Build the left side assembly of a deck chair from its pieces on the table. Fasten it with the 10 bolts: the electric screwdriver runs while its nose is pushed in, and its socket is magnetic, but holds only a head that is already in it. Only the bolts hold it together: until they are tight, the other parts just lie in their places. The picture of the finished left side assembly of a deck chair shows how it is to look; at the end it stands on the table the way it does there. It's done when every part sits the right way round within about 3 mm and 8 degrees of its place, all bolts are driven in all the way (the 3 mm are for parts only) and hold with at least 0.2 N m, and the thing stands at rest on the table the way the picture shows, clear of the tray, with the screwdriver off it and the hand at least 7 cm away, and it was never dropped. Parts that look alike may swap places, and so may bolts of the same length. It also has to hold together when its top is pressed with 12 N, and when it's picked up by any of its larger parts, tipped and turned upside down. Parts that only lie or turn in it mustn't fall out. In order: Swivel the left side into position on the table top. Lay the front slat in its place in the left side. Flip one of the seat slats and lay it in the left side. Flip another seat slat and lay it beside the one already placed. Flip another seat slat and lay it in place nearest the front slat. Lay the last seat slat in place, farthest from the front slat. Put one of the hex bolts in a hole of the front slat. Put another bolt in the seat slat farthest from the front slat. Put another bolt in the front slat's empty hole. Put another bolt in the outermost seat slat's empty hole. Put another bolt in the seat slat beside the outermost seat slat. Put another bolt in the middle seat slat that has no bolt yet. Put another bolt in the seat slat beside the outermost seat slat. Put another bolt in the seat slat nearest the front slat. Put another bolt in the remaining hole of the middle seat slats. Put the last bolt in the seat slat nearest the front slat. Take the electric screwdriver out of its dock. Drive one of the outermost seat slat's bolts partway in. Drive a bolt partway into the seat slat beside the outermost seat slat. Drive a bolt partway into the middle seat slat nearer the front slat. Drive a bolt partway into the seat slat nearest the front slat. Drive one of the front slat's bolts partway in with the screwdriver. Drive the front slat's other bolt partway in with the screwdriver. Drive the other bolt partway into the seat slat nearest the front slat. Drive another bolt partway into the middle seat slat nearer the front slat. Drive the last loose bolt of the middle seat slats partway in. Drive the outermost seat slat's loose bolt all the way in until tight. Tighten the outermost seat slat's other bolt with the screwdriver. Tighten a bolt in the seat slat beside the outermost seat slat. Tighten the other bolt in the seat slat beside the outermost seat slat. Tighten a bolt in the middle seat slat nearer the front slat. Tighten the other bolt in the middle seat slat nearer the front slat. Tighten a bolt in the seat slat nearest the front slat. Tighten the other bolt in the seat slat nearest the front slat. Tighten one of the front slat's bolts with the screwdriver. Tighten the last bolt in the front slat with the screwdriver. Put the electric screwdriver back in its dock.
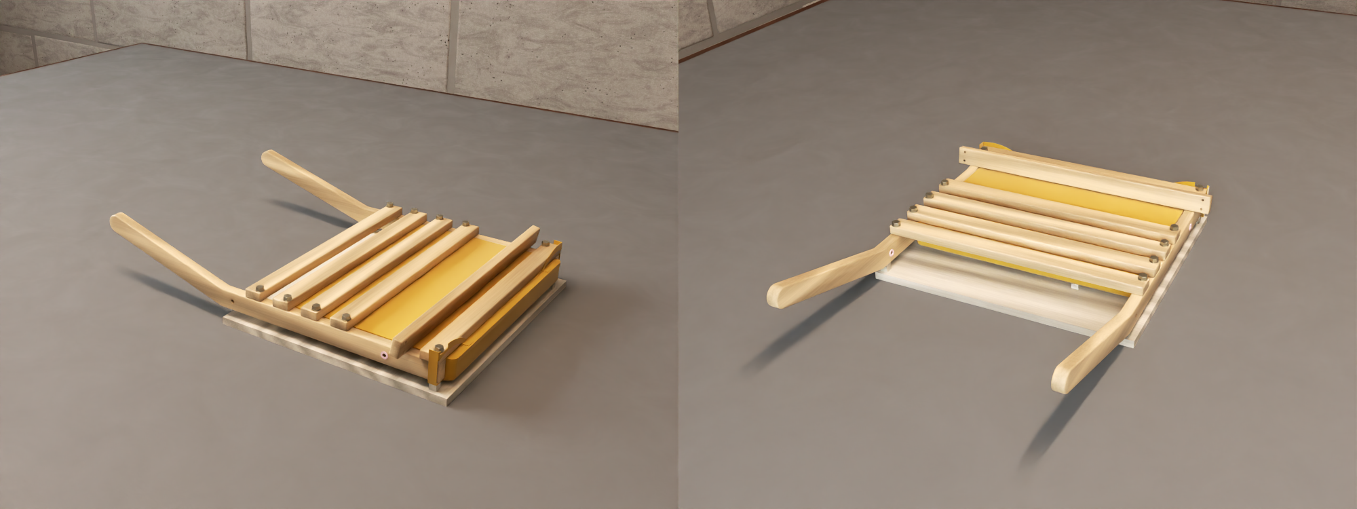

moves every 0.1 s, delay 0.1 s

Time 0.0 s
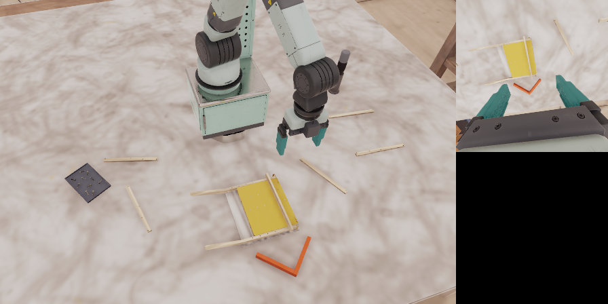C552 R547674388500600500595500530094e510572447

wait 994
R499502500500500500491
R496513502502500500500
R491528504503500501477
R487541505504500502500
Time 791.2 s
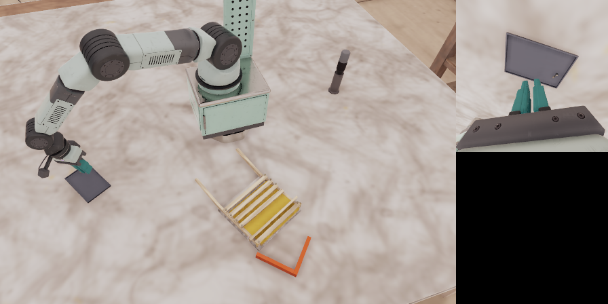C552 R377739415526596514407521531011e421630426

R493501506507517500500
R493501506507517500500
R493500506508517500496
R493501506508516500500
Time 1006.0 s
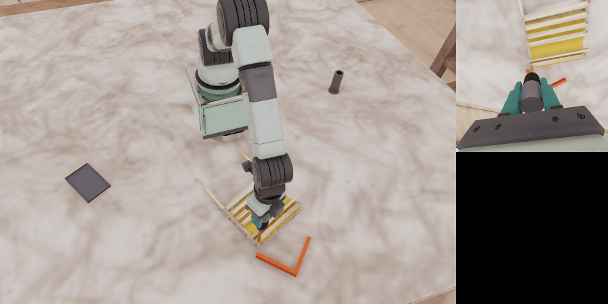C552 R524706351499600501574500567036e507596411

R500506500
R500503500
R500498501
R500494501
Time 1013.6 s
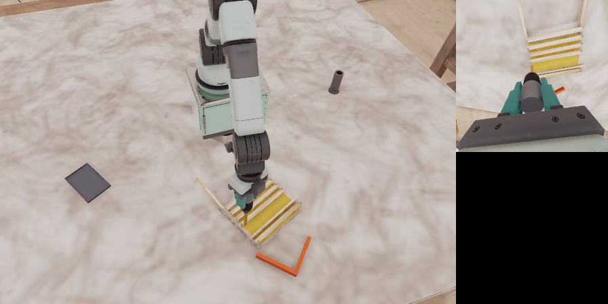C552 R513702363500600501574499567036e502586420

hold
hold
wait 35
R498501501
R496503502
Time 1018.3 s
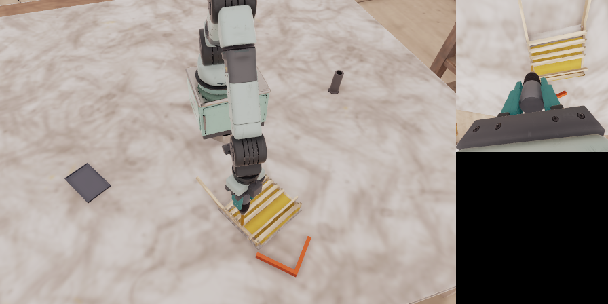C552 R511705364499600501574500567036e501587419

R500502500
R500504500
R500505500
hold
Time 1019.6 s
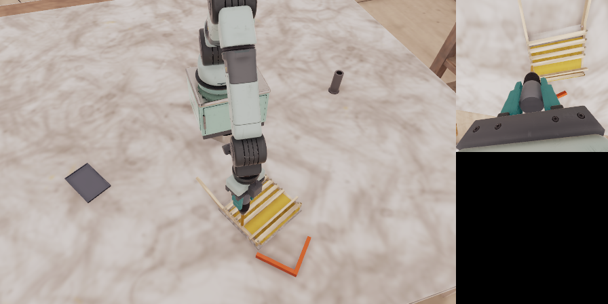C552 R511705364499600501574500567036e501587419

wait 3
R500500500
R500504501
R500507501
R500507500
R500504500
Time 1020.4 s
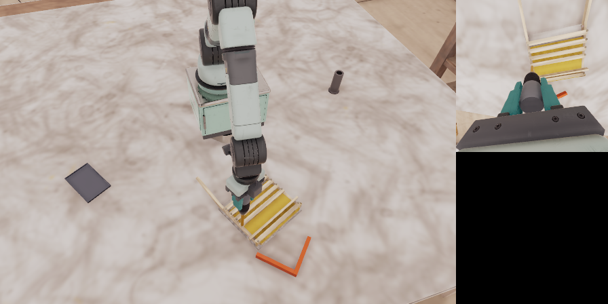C552 R511706364499600501574500567036e501588418

R500499500
R500495501
hold
R500499500
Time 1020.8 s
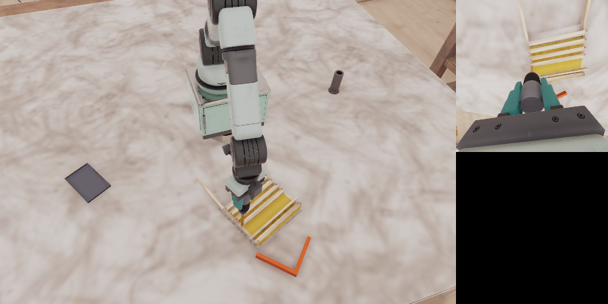C552 R511706364499600501574500567036e501588419

R501503500
R501506501
R500506501
R500503501
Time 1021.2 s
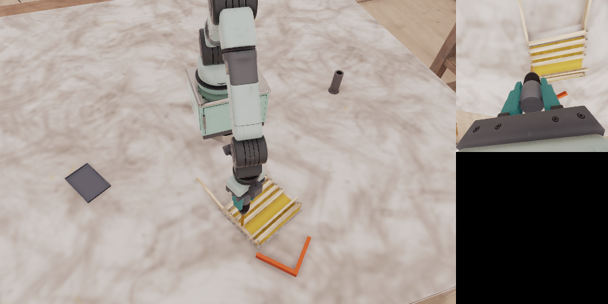C552 R511706364499600501574500567036e502588418

R500498500
R500496500
R499497500
R500498500
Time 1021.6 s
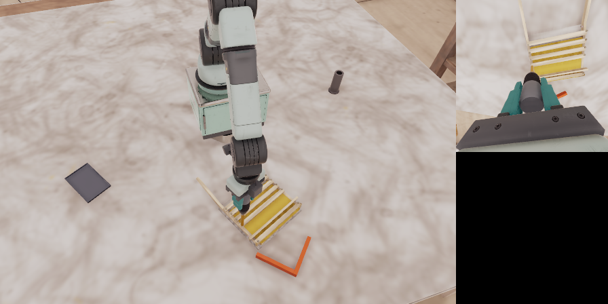C552 R511706364499600501574500567036e501588419

R500503500
R500507500
R500507500
R500503500
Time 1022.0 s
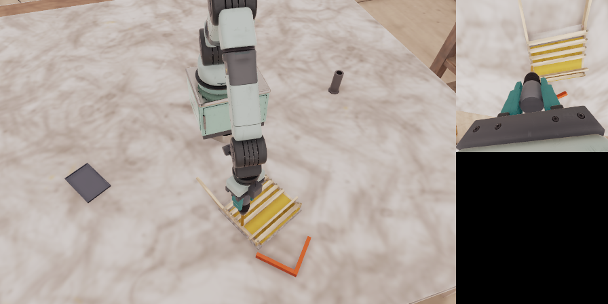C552 R511707364499600501574500567036e502588418

R500498500
R500495500
R500496500
hold
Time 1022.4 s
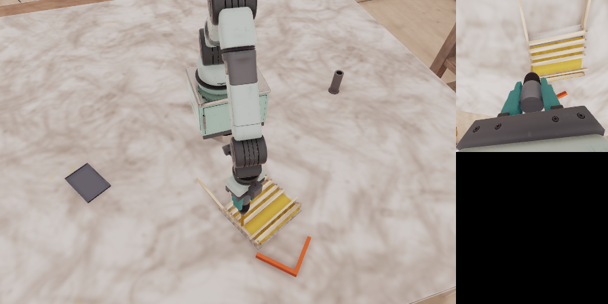C552 R511706364499600501574500567036e501588419

hold
hold
hold
hold
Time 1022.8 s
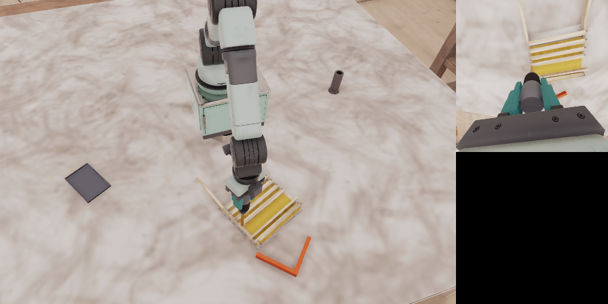C552 R511706364499600501574500567036e501588419

hold
hold
hold
hold
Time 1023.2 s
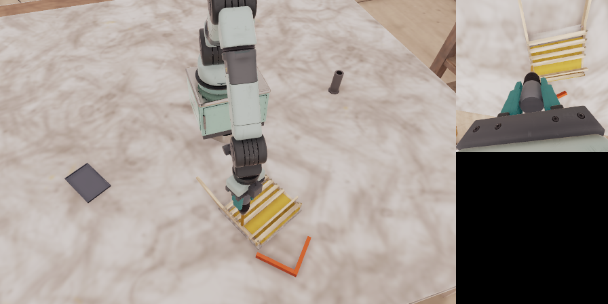C552 R511706364499600501574500567036e501588419

R500502500
R500506500
R500507500
hold
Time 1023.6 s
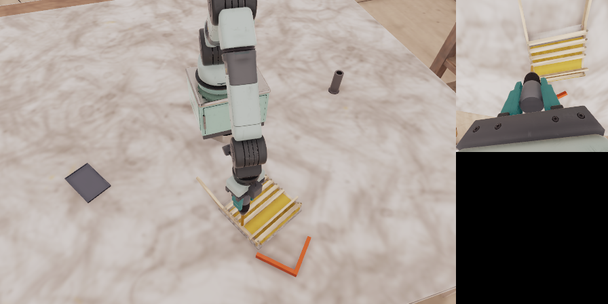C552 R511706364499600501574500567036e501588418

R500502500
R500497501
R500496501
hold
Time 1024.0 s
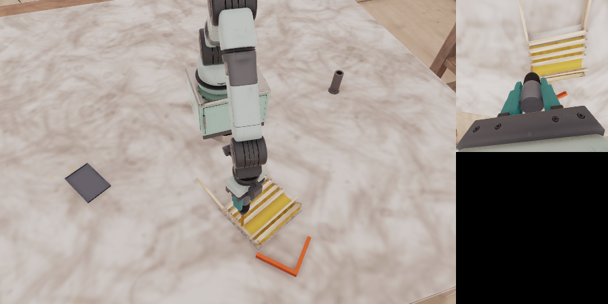C552 R511706364499600501574500567036e501588418

R500501500
R500505499
R500507499
R500505500
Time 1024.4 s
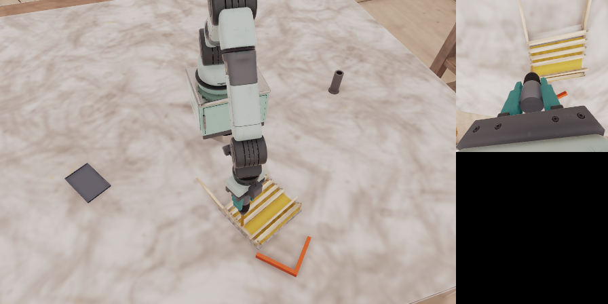C552 R511707364499600502574499567036e502588418

R500501501
R500496501
R500496500
R500498500
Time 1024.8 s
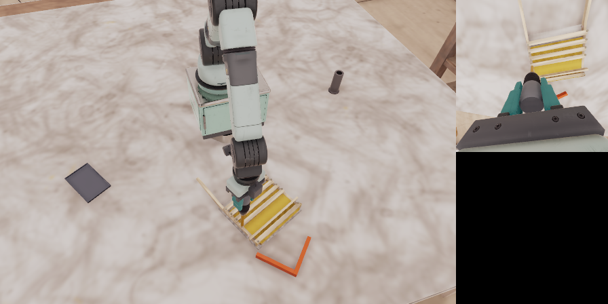C552 R511706364499600501574500567036e501588418

R500501500
R500506500
R499507500
R499505500
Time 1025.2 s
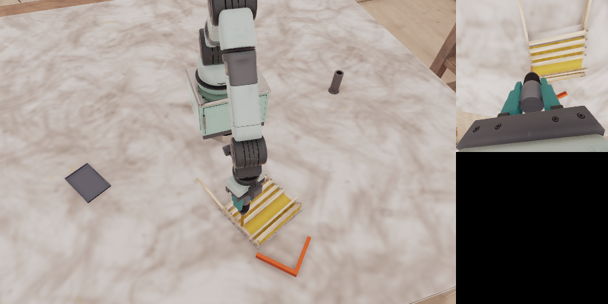C552 R511707364499600501574500567036e502588418

R500501500
R501496501
R501496501
hold
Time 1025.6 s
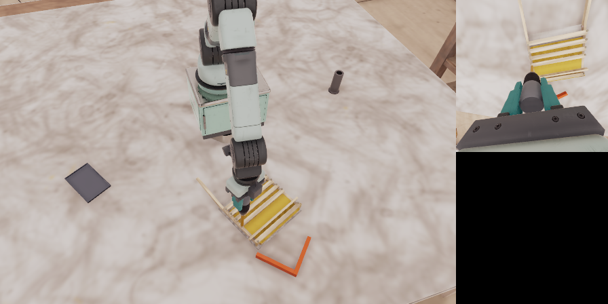C552 R511706364499600501574500567036e502588418

R500501500
R499505500
R499507500
hold
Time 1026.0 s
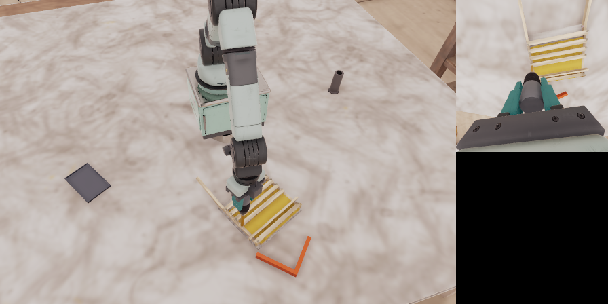C552 R511707364499600501574500567036e501588418

R500501500
R500496501
R500496501
hold
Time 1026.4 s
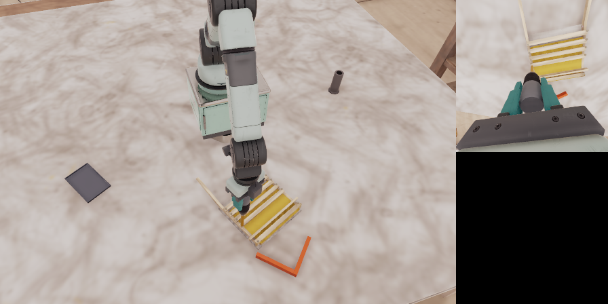C552 R511706364499600501574500567036e501588418

R500501500
R500506500
R499508500
hold
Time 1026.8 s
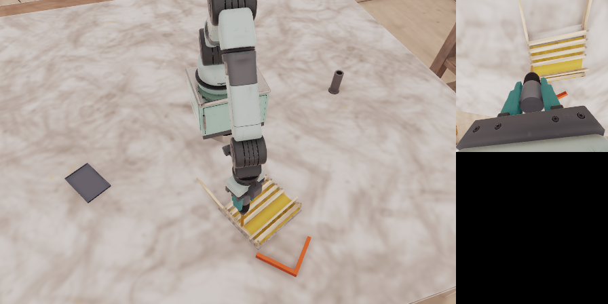C552 R511707364499600501574500567036e501588418

R500501500
R500496501
R500496501
hold
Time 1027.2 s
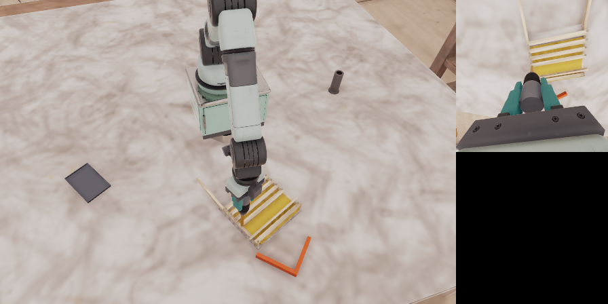C552 R511707364500600501574500567036e501588418

hold
hold
hold
hold
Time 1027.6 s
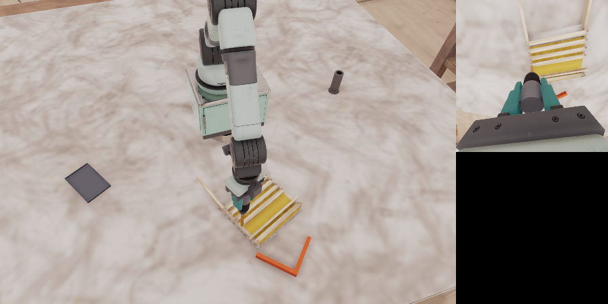C552 R511706364499600501574500567036e501588418

hold
hold
hold
hold
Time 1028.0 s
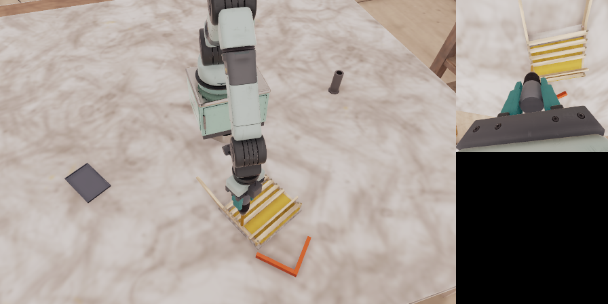C552 R511706364499600501574500567036e501588418

hold
hold
hold
hold
